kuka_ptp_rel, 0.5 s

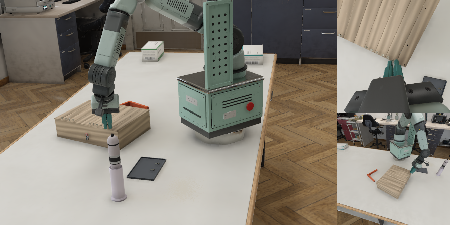R joints -66 51 21 106 -54 45 152, 135 411 105, 30 -13 -94, -44 -90 -2, 6. Camera -1368 1002 772, 81 -46 -37, -51 -86 -5

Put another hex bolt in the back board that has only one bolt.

PTP_REL {A1 0.95, A2 0.11, A3 0.62, A4 -0.01, A5 0.67, A6 -0.30, A7 -1.16}
GRIP(0.0)
